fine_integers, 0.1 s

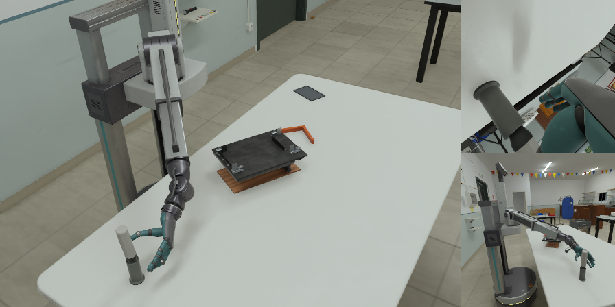R 543 -696 108, -42 -89 -19, 85 -31 -41, 93, tips 15 -10 122, 21 103 119, 4 105 123, -13 106 119, -28 101 99. Base. Camera 1323 -1287 1103, -49 66 -57, 82 57 -4
54255,-69568,10801,15130,15051,-16588,9310,1471,-1003,12191,2085,10318,11911,430,10512,12283,-1275,10582,11922,-2839,10135,9851,0,0,0

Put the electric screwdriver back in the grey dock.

54734,-68765,10884,15134,15048,-16583,9310,1566,-985,12168,2089,10270,11925,434,10531,12280,-1277,10535,11900,-2833,10138,9818,1,0,1
